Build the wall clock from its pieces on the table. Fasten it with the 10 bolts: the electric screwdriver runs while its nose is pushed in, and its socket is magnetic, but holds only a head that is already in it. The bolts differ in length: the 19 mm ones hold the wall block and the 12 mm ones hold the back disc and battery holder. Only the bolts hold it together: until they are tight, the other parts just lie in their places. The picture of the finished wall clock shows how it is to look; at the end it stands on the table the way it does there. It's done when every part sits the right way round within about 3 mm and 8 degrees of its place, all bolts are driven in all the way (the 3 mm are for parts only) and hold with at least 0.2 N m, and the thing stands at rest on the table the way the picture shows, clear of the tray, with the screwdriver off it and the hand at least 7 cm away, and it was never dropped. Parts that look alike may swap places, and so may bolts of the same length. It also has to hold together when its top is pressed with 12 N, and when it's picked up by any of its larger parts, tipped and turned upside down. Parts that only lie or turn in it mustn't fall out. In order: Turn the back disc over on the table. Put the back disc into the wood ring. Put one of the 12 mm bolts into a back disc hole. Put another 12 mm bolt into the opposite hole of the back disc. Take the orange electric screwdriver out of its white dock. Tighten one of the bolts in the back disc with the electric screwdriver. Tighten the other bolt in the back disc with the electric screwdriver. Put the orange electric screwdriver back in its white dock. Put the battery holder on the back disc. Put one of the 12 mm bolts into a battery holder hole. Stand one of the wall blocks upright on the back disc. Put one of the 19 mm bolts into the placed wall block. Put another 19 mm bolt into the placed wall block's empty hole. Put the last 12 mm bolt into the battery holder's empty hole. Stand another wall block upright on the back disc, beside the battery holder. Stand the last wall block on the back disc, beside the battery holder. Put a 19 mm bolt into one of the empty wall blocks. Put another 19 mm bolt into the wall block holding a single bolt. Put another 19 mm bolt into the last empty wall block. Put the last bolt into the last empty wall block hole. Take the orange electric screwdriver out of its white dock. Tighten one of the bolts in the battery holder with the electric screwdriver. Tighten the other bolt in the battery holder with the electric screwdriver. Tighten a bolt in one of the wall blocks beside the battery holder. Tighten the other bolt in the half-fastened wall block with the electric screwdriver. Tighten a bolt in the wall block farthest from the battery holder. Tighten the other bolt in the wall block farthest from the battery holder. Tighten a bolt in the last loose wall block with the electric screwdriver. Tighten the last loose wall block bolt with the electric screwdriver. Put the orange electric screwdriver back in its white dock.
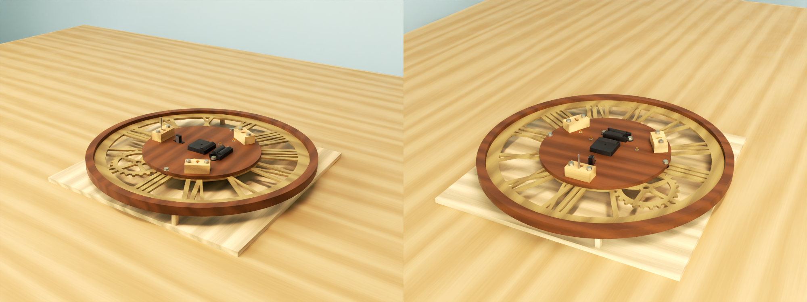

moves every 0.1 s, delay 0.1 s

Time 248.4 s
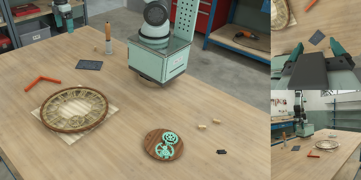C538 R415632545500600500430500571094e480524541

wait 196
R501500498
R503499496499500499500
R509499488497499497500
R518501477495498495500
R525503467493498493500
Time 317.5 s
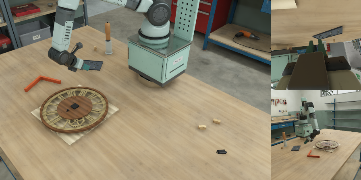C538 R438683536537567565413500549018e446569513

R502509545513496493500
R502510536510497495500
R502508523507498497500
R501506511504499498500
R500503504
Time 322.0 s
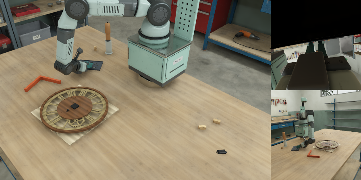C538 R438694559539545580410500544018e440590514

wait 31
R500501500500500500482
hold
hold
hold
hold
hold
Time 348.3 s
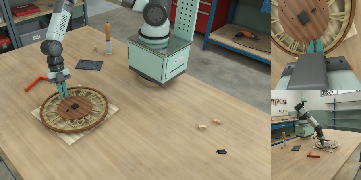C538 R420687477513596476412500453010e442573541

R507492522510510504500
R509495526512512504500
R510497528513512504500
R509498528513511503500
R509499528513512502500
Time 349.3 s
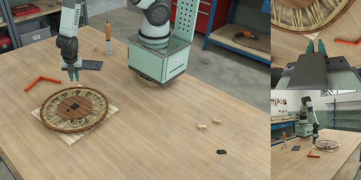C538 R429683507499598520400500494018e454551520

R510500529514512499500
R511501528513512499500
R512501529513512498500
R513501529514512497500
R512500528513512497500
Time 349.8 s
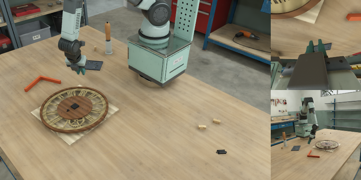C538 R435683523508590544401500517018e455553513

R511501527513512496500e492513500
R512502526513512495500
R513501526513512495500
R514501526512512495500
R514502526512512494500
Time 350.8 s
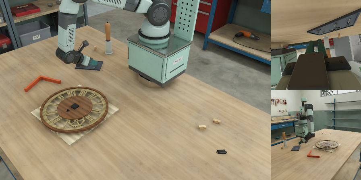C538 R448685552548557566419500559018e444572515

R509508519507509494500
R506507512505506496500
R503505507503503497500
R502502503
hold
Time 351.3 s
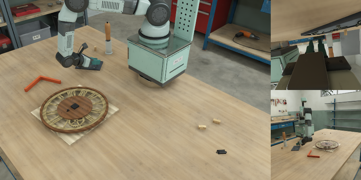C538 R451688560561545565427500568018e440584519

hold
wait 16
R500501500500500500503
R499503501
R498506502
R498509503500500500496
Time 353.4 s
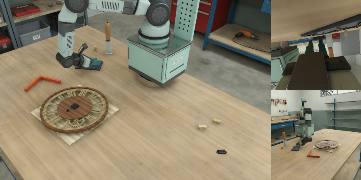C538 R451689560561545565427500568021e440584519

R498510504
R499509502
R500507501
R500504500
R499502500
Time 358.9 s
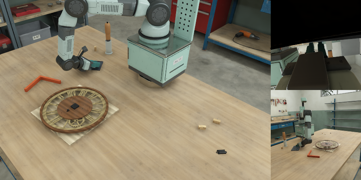C538 R450694561561545565427500568017e439590520

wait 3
R500501500
hold
R500498499499500501500
R500493498e501490504
R500488494498502502500
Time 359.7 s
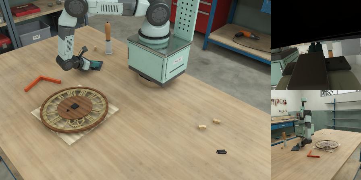C538 R450693561561545565427500569006e439589520

R501485485497506503500
R501485478496510505500
R502488472494513507500
R502491469494514508500
R502493467494515508500
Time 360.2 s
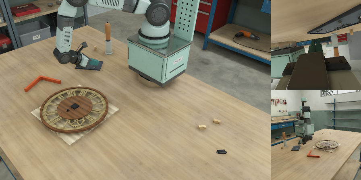C538 R451687552565554553437500578006e441578523

R502495468494515509500
R501496466494515510500
R500496467495514509500
R500496466496515510500
R501496467497515510500
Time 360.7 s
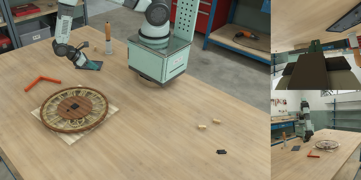C538 R452684534565570528461500592006e444567526

R501497466497515510500
R500497467497514510500
R499497467498514511500
R499497467499514511500
R499497468499515511500
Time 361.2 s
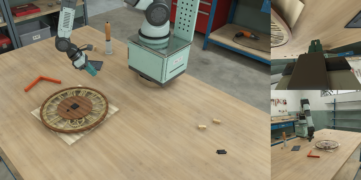C538 R453682515555583507487500599006e449558525

R498497469500515511500
R498497470501514510500
R498497470501514510500
R498497469501514511500
R498498469502514510500
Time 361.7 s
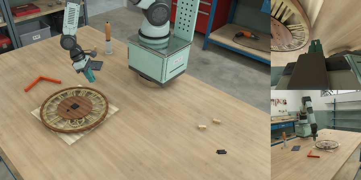C538 R452680498537593495515499599006e455550518

R498499470503514510500
R498499470503515510500
R499499471504515510500
R499499472505514510500
R499499471506514510500
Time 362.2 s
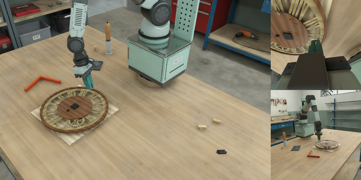C538 R451679482517598492542500591006e464545504

R499499472506514509500
R499499473506514509500
R499499472507514509500
R499500472507514508500
R500500473508515508500
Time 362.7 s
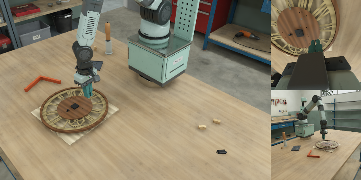C538 R451679466499600502564500576006e482546481

R500500472508515507500
R499502472508514507500
R500506474509513506500
R501509478508512505500
R501512484505509504500
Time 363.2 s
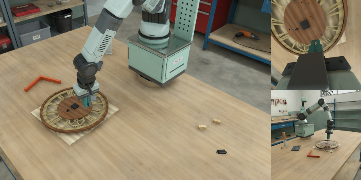C538 R451680451488598518583499557006e504557460

R501513490503505503500
R500510495
R500506499
hold
hold
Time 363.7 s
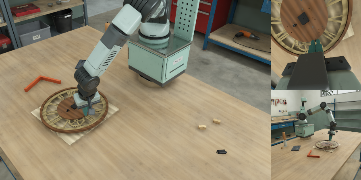C538 R452685446486596525587500549006e509567454

hold
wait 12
R500501500
R500503500
R500505500
R500506501
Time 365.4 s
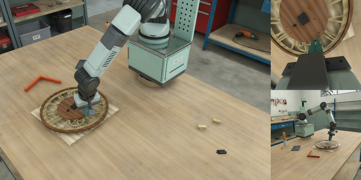C538 R452686447486596524587500549006e508567454

R500505501
R500504500
R500503500
R500502500
hold
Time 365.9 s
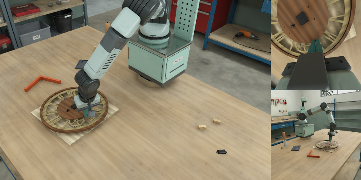C538 R452688447486596525587500549006e508569454

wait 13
R500500500
R500499500
R500498500
hold
R500500500
R500501500
R500502500
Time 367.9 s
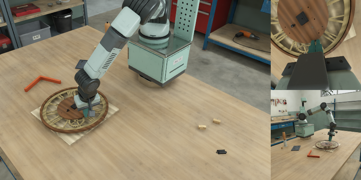C538 R452688447486596524587500549006e508569454

R500502500
hold
hold
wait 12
R500499500
hold
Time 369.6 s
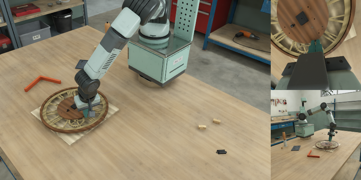C538 R452688447486596525587500549006e508569454

R500498499
R500499499
R500501500
hold
R500502500
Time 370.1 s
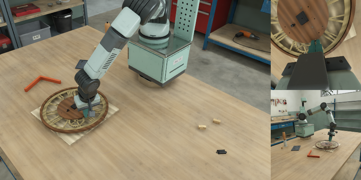C538 R452688447486596524587500549006e508569454

hold
hold
hold
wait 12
R500499500
R499498500
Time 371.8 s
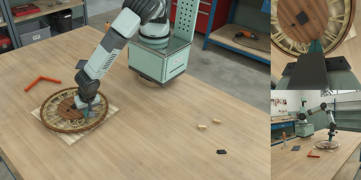C538 R452688447486596525587500549006e508569454

R498498501
hold
R499501500
R500502500
R500502500
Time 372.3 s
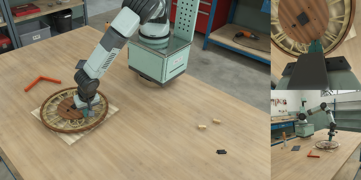C538 R451688447486596524587500549006e507569454

R500502500
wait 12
R500501500
R500500500
R500499500
R500498500
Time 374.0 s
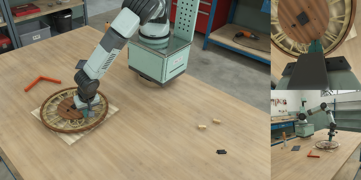C538 R451688447486596524587500549006e507569454

hold
R501501500
R501502500
R500502500
hold
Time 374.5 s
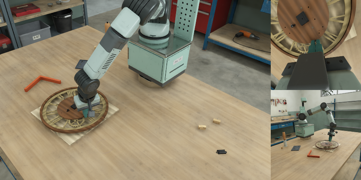C538 R451688447486596524587500549006e507569454

R500501500
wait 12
R500500500
R500499500
hold
R500499500
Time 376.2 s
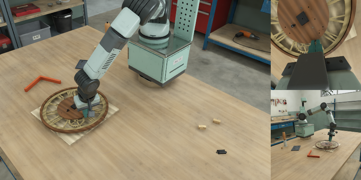C538 R451688447486596524587500549006e507569454

R500500500
R500501500
R500502500
hold
hold
hold
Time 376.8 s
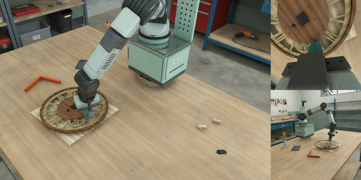C538 R451688447486596525587500549006e507569454

hold
hold
hold
hold
hold
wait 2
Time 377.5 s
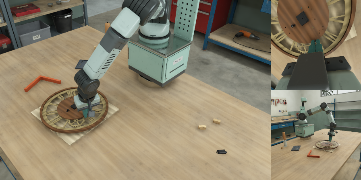C538 R451688447486596525587500549006e507569454

hold
hold
hold
hold
hold
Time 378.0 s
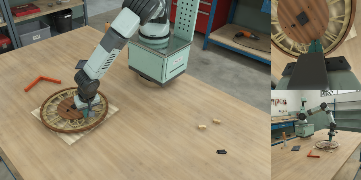C538 R451688447486596525587500549006e507569454

hold
hold
hold
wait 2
R500499500
R500497500
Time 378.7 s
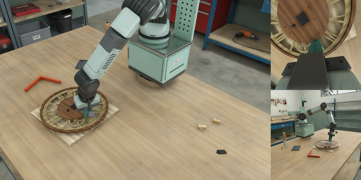C538 R451688447486596525587500549006e507569454

R500494500
R499491501500499500500
R498489504499498499500
R496489509496494498500
R493490513494491496500
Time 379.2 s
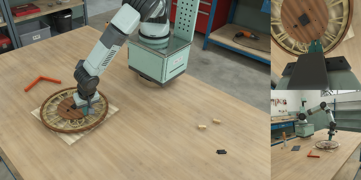C538 R451685448486596524586500550006e507566455

R491492518493489495500
R490494521492487494500
R491496523492486493500
R492498525492485492500
R493499524492485492500
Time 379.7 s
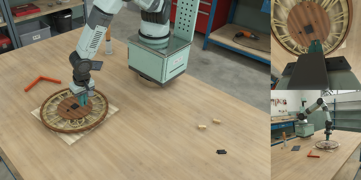C538 R447681456491599510575500566006e490553469

R494498523493486492500
R494498524493486491500
R495499525493485491500
R496500525494485491500e469501542
R497501526495486490500
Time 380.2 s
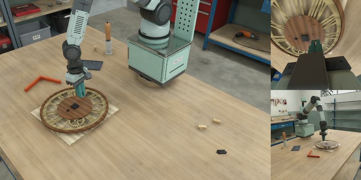C538 R443680470506600496554500584006e469548492

R497501528496486490500
R497501529496485490500
R499500529496486490500
R500500530497486489500
R500500529498486489500
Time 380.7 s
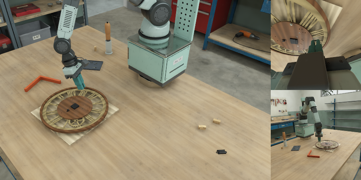C538 R441681486528596492526500597006e457552510

R502501531499485489500
R503501531499485490500
R503501532500486489500
R502501533500486489500
R503501533501485489500
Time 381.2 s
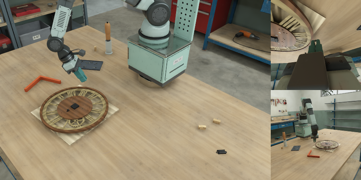C538 R441681503548588501499500600006e450558519

R504501533502485490500
R505501534502485490500
R506501535503486489500
R506501535504486489500
R506502535504485490500
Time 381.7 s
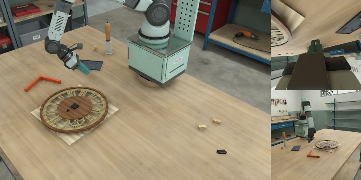C538 R443681521562576519471500596006e446566522

R507503537504485490500
R508504536504485491500
R508504538505485491500
R507504536506485491500
R507505536507486491500
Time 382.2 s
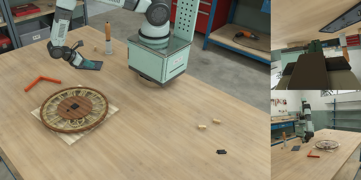C538 R447683542566562542446500584006e443573522

R508508536507486492500e495518497
R508512533506487493500
R506514524504490495500
R503514514503494498500
R501510506
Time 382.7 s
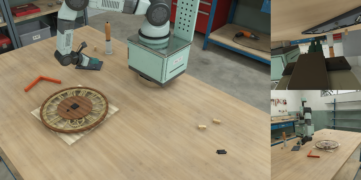C538 R450688559561547564428501569006e440583520

R500506502501499500500
hold
hold
hold
hold
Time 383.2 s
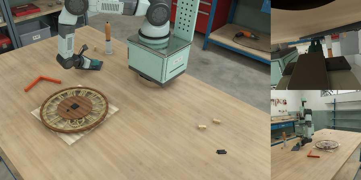C538 R451691561560545566426500567006e440587519

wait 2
R500501500
R499502500
R499504500
R500505500
R500505500
R500504500
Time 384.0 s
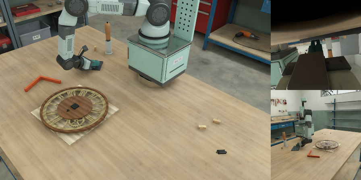C538 R450693561560545566426500567006e439588519

R500503500
hold
hold
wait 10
R500501500499500500514
R500501500499500500504
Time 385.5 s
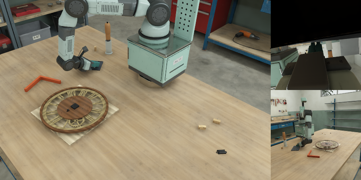C538 R450694561560545566426500567006e439589519

R500500500500500500500
hold
hold
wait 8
R500498500
R500494500500501500500
